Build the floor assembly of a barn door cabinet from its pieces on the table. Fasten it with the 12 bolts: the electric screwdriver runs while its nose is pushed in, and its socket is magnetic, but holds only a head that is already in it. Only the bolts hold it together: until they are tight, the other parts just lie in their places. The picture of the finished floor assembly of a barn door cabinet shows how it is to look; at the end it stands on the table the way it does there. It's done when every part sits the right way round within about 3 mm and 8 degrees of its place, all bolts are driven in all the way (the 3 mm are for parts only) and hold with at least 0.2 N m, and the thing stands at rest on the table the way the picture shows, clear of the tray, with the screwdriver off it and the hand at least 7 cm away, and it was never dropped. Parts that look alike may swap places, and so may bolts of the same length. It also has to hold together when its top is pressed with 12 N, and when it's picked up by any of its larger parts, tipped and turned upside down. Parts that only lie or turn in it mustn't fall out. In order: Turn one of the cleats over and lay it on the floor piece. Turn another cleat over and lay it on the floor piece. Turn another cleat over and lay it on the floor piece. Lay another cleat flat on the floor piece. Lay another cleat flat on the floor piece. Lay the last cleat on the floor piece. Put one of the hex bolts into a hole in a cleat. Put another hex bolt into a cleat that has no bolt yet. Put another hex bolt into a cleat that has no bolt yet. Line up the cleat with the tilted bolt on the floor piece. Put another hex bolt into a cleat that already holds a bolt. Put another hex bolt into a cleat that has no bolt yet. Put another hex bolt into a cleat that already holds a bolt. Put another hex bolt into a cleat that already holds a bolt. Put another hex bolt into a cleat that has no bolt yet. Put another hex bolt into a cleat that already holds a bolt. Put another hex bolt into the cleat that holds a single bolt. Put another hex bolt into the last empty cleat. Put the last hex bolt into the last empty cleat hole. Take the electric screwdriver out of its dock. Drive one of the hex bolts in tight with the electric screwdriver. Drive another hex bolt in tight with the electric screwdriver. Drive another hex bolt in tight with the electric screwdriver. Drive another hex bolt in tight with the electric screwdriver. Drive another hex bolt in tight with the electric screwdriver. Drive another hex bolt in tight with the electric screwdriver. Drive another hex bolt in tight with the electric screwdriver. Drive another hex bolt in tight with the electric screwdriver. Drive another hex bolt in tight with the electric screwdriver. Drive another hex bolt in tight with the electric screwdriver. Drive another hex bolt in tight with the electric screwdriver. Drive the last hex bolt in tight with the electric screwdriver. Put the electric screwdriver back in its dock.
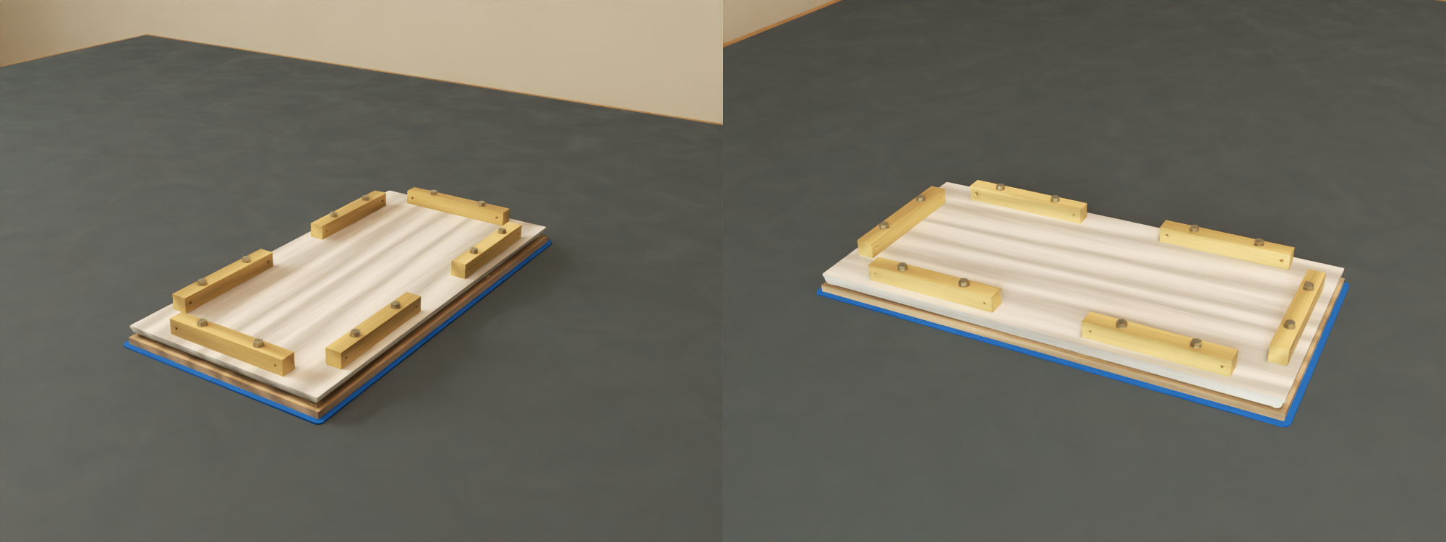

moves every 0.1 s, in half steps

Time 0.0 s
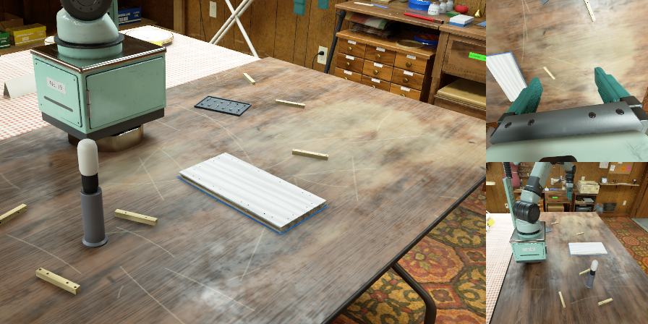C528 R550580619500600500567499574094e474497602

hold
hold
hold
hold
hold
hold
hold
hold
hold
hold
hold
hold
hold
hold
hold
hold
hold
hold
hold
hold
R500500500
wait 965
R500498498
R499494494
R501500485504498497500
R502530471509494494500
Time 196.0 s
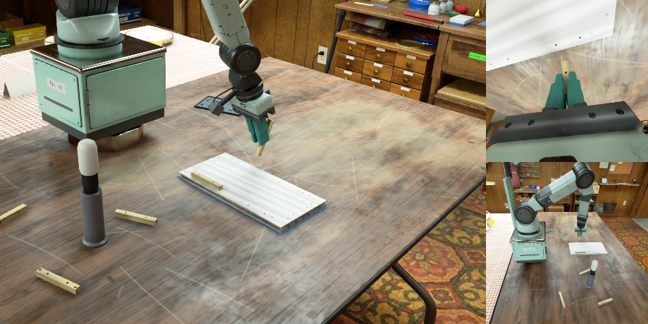C528 R520644557524596517436502576010e469516533

R512498459473498530500
R512500457473498530500
R511500455473498530500
R513498451473498530500
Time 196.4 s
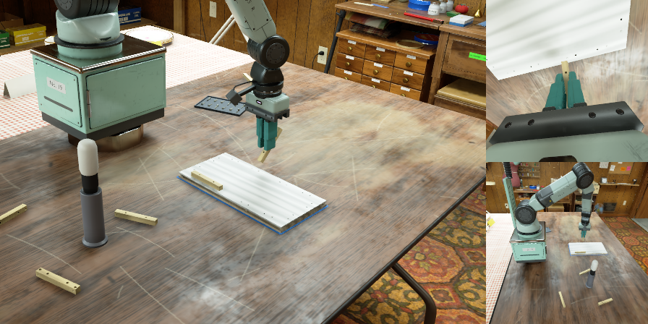C528 R523643548502600499434503575010e474518538

R514498448473498530500
R516498446473498530500
R518500446473498530500
R517502444475498529500
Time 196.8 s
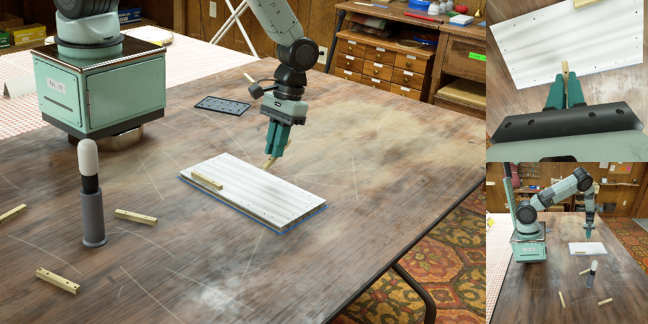C528 R526643537482596481432502574010e483524543

R518504437474498532500e544558516
R521502431474496532500
R526504426475496529500
R531508420475496529500
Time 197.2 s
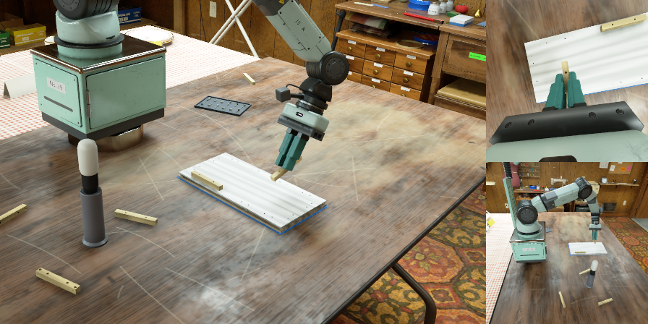C528 R531644522462585464431499572010e492537546

R532514412477496529500
R531518408479496527500
R525526420483496520500
R519534443490496512500
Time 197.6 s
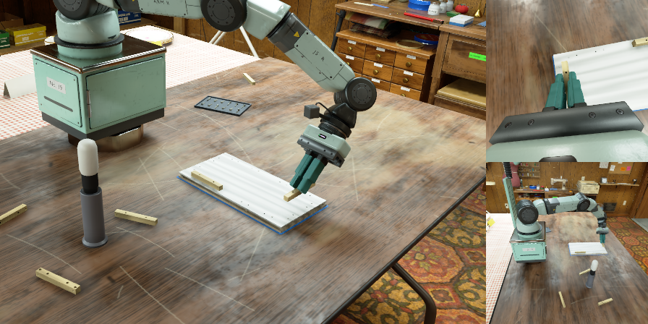C528 R537647507450573454430497571010e499561550

R510538467495498507500
R504536487
R499524496
hold
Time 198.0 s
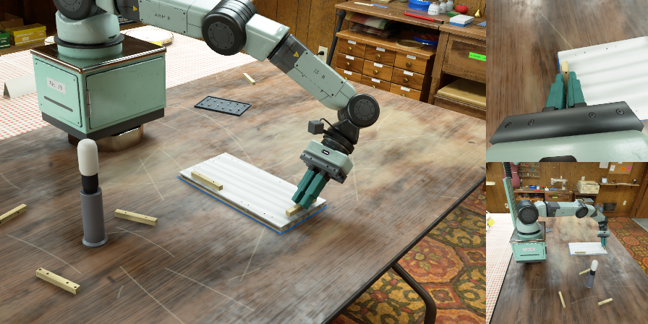C528 R538654503448570452429496570010e499574552

hold
hold
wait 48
R500500500498500498500
R498502500495500497500
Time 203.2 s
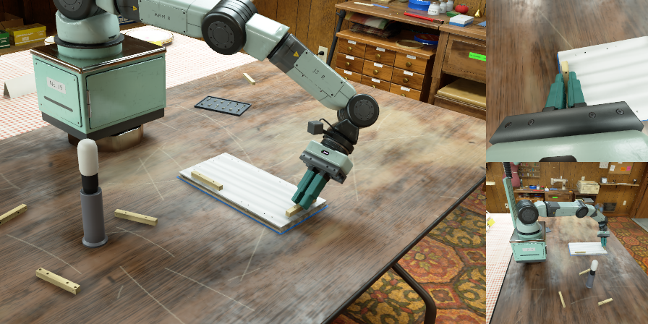C528 R538654503448571451429497570010e499573551

R498504500495500495500
R498504498
R500504498
hold
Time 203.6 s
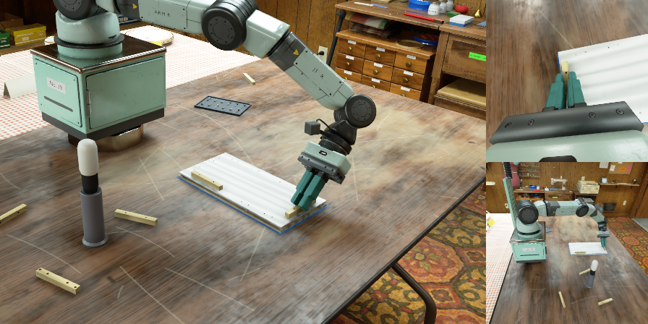C528 R537654502450571450429500570010e499572551

hold
hold
R500502500
hold
R498504500
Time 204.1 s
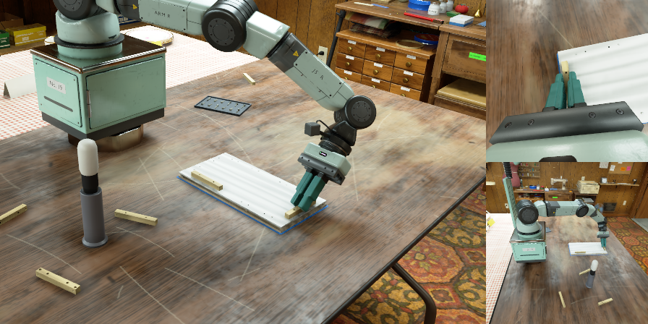C528 R537655502450570450429500570010e499572551

R498506500
R500508500
hold
R500500500
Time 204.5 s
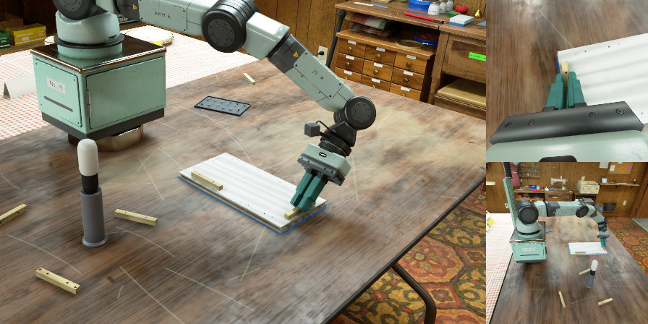C528 R537655502450570450429500571010e499573551

R500500500500500500500
hold
hold
hold
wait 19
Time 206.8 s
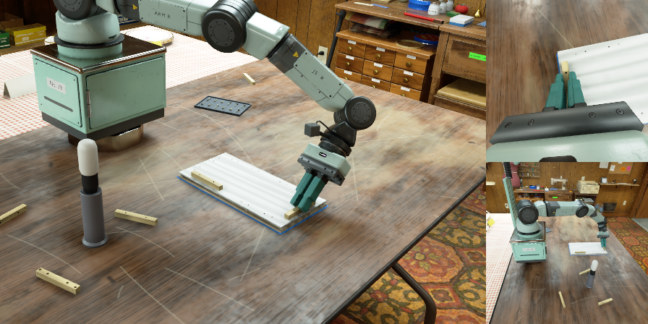C528 R537655502450570450429500571010e499573551

R500500500500500500515
R500500500500500500514
hold
hold
hold
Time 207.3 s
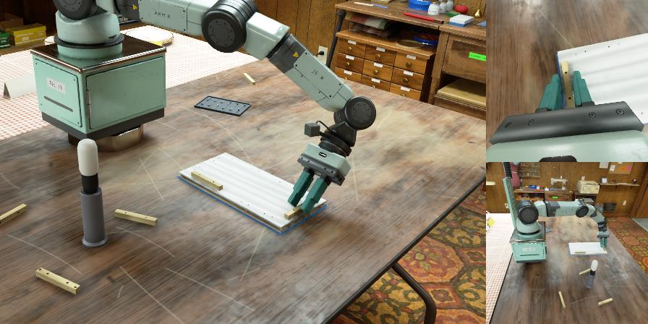C528 R537655502450570450429500571024e499573551

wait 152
R500490500
R500472498
R493448495500504498500
R482430491501508496500
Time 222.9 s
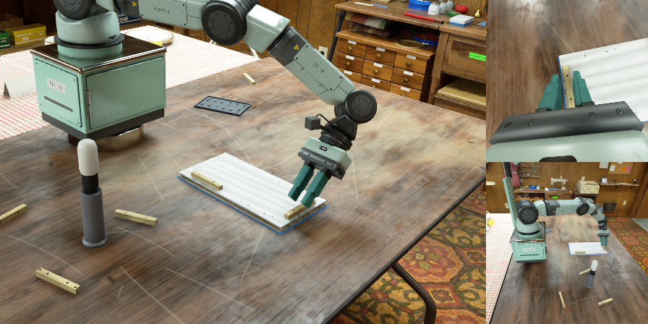C528 R537650502450571450430500571024e499566550

R464424483502514491500
R442430473504522487500
R422448466504528487500
R411466461504530487500
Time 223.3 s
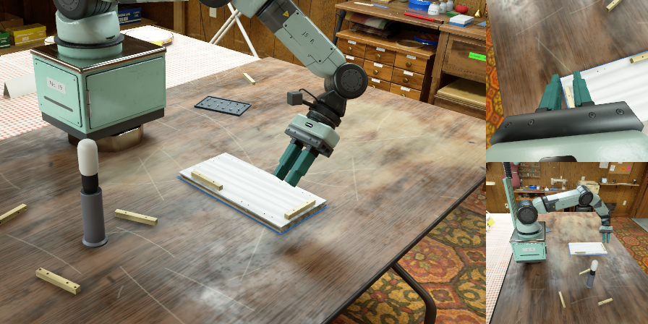C528 R526636497449575458440504580024e492545542

R406482457504530487504
R405490453504530487500
R407494451504528489500e439462447
R405502451504530491500
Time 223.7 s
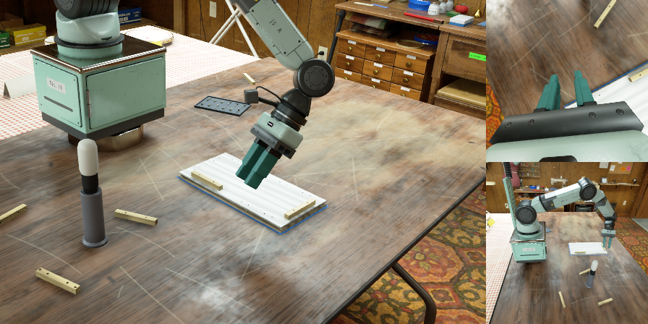C528 R506633487449581471459507591028e480534532

R403504454505530493500
R397502453505530493500
R399500453503530493500
R398500449503532495500
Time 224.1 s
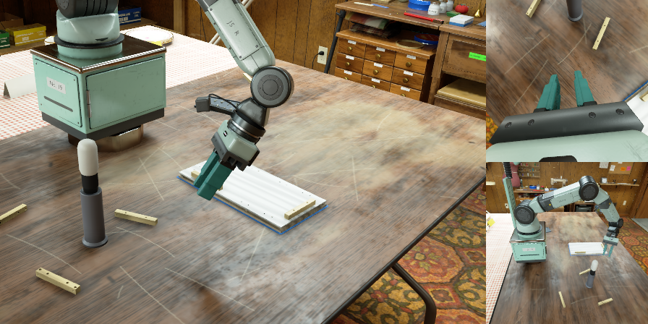C528 R485634477448584485480506598028e467529522

R402500450503530495500
R398502449504532497500
R396502449504532499500e435510458
R396504449504532499500
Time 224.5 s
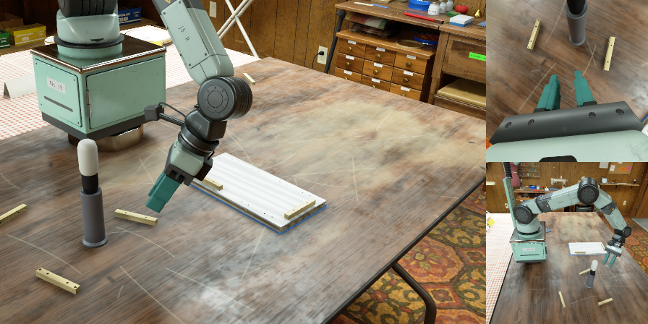C528 R465634467448586498503503600028e455530514

R397502451504530499500
R399502455502530502500
R402508456503530504500
R402520450503532504500
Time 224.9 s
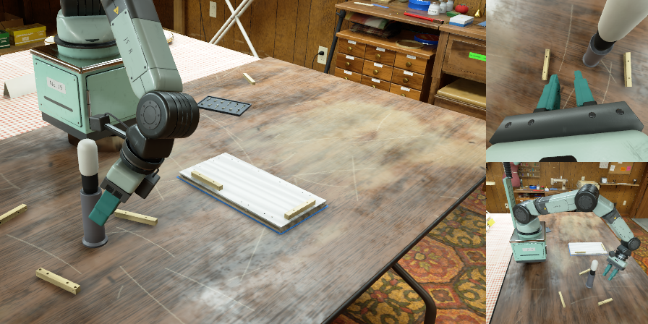C528 R443635457449585512525501597028e443535506

R413536450503530504500
R422552454503530505500
R444564466503526505500
R466572480503520505500
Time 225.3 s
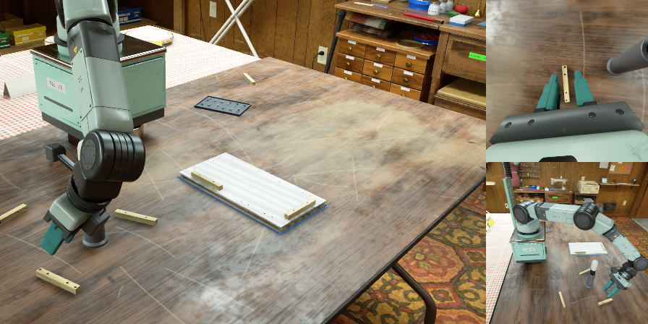C528 R428645447450583525545500589028e436555499

R486562491501510504500
R493550497
R498530500
R500514500
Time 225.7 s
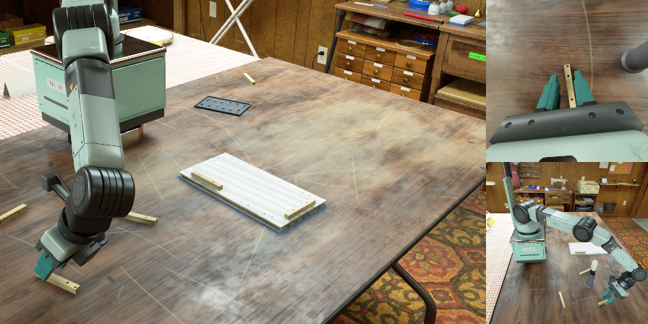C528 R425655446450582528549500587028e435568499

hold
hold
hold
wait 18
R502502500
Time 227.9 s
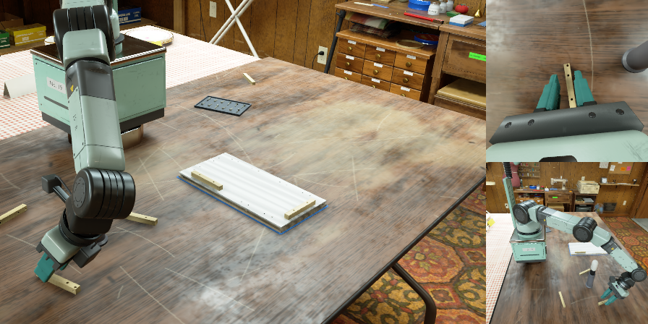C528 R425655446450582528549500587028e436568499

R504508501
R506516501
R504518501
R502514500
